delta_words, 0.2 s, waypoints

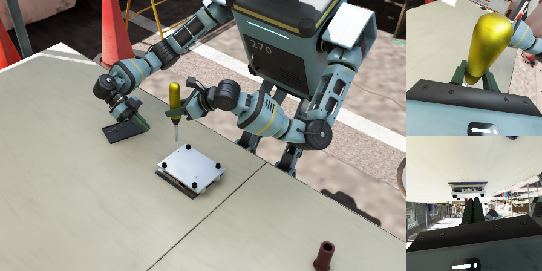R -200 1048 1209, 72 53 -46, 46 14 88, 2. L -94 889 1115, -80 51 31, 36 1 93, 35. Base. Camera 1136, 0 67 74, 100 0 0

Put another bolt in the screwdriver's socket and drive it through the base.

R right 35 up 15 near 11 tipnear 5 cw 3 tipright 18 close 2 L left 27 up 19 away 39 tipaway 0 close 10
